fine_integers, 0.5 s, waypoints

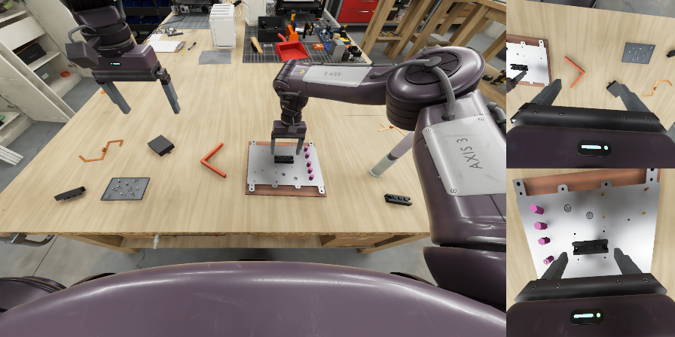R 565 -126 68, -20 1 -98, 3 100 0, 88. L 476 244 329, 0 0 -100, 0 100 0, 110. Base. Head 0 55. Camera 129 2 575, 57 0 -82, 0 -100 0
56469,-12597,6804,-486,-29444,-52,8846,47627,24421,32909,27,-31385,24,11000,0,0,0,-15,9590

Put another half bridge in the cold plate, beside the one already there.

57748,-12677,8445,-569,-34763,-108,8846,47574,24309,32956,27,-31401,2,11000,-1,-52,-3,-12,9590
